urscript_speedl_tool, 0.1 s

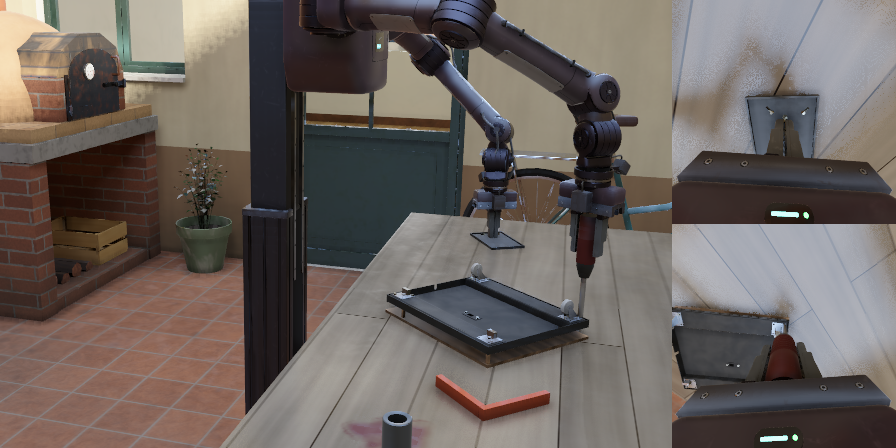R 476 423 1428, 1 100 1, 68 0 -74, 35. L 443 591 2124, 0 100 -3, 99 0 12, 2. Base. Camera 1367, 0 26 97, 100 -1 0

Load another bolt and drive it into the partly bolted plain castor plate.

speedl(in_tool([0.000, 0.000, 0.000, 0.00, 0.00, 0.00]), a=5) # right
rq_move(254) # right
speedl(in_tool([0.000, 0.000, 0.000, 0.00, 0.00, 0.00]), a=5) # left
rq_move(255) # left
set_base([0.000, 0.000, 0.00])
